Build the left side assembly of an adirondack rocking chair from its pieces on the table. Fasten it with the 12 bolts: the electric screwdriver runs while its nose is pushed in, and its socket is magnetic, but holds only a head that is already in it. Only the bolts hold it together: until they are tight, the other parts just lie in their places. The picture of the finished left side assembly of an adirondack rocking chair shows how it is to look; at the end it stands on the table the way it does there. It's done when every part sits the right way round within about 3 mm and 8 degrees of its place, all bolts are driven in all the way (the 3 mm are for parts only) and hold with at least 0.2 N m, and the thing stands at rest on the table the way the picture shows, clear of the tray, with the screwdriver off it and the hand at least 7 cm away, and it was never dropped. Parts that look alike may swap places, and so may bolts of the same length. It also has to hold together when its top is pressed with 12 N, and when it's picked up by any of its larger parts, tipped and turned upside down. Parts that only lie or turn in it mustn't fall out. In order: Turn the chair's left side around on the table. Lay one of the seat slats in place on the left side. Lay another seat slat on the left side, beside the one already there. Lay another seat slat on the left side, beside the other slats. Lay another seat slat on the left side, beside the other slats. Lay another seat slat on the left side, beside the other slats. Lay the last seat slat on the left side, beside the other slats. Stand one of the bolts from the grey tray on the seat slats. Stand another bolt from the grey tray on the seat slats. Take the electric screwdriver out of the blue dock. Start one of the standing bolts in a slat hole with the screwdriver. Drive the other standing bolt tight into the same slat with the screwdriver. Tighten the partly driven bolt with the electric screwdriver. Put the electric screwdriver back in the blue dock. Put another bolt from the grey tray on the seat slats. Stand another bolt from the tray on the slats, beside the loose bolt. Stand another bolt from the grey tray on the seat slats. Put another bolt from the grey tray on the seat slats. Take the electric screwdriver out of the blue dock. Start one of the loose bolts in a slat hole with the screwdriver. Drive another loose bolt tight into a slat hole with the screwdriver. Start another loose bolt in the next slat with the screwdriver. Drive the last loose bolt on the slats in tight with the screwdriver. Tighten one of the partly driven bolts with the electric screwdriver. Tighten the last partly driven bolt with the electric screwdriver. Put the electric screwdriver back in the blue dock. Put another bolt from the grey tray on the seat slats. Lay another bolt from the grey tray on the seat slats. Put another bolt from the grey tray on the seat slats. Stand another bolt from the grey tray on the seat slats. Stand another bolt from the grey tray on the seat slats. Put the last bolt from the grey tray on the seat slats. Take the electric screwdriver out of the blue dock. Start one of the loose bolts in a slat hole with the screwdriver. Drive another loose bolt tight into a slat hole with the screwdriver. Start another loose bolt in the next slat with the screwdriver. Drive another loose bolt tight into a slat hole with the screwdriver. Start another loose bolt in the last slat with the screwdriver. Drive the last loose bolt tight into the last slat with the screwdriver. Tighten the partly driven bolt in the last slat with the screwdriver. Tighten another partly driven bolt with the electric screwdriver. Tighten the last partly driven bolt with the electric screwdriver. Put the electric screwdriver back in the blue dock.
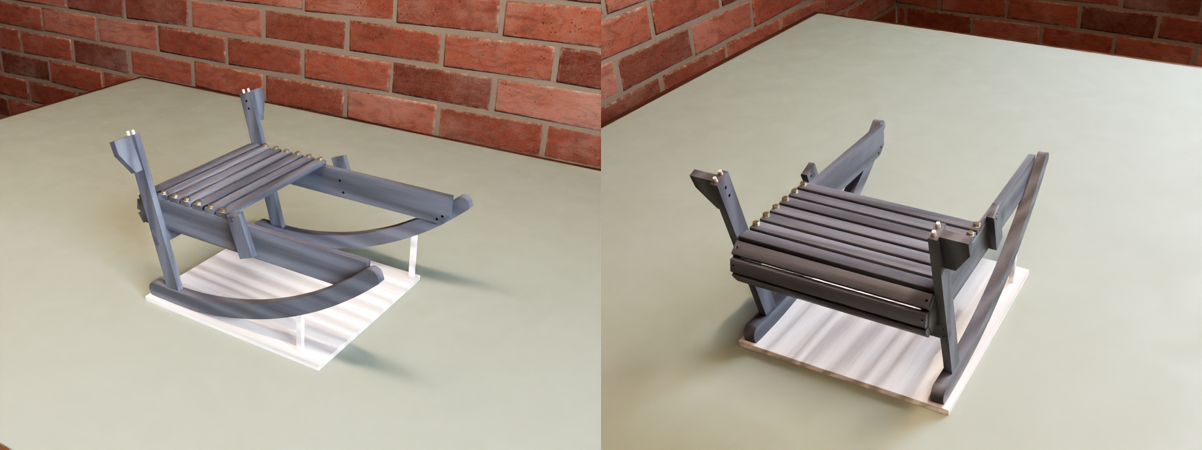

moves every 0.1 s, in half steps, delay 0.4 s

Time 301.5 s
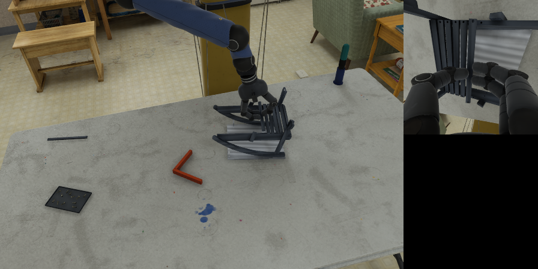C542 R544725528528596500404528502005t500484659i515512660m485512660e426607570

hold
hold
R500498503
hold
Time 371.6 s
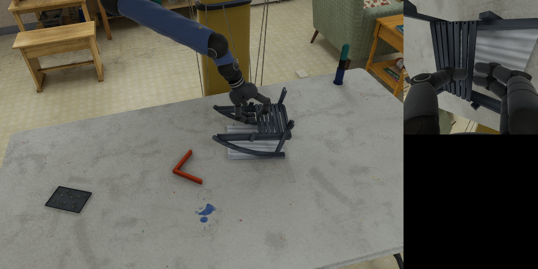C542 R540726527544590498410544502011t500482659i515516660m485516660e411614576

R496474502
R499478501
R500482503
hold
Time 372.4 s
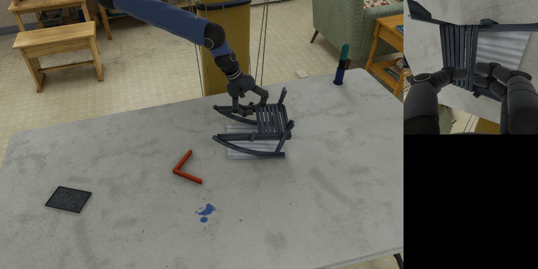C542 R537717528544590498410544502011t500482659i515516660m485516660e408609577

hold
B502496500
B506489500
B512481500
B517474501
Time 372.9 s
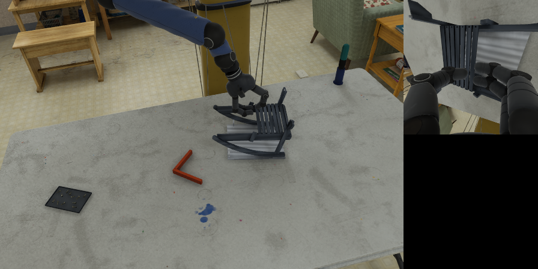C542 R537717527544590498410544502011t500482659i515516660m485516660e408609577

B520467501
B524460501
B527456501
B528455500
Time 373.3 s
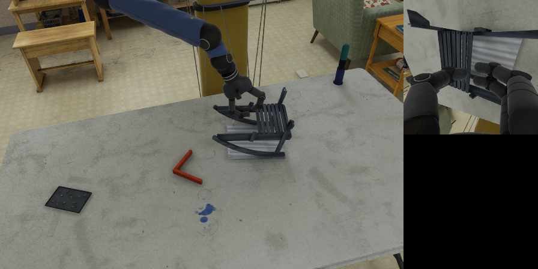C542 R534717524544590498410544502011t500482659i515516660m485516660e404609574

B528454500
B527456501
B525458501
B522464500
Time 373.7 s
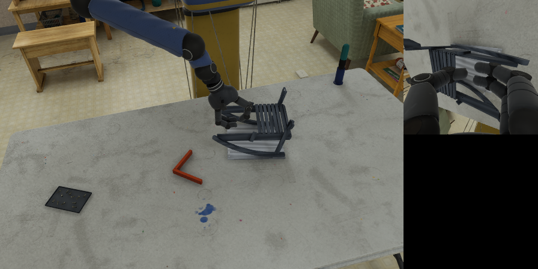C542 R518717508544590498410544502011t500482659i515516660m485516660e390609560

B518470500
B514477501
B509486501
hold
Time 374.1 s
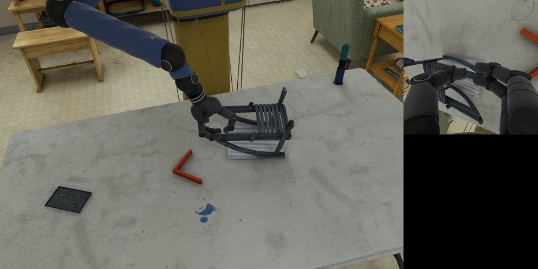C542 R503717493544590499410544502011t500482659i515516660m485516660e375609544

hold
hold
hold
hold
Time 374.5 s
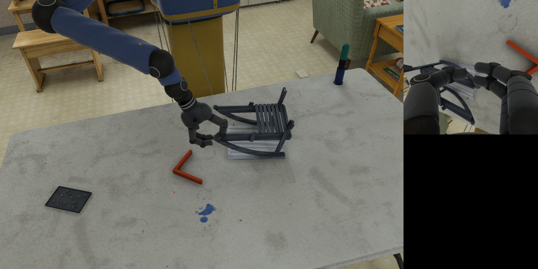C542 R496717486544590499410544502011t500482659i515516660m485516660e367609535

hold
hold
hold
hold
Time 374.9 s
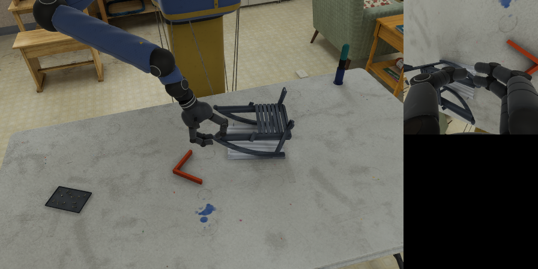C542 R496717486544590498410544502011t500482659i515516660m485516660e366609535

hold
hold
hold
hold
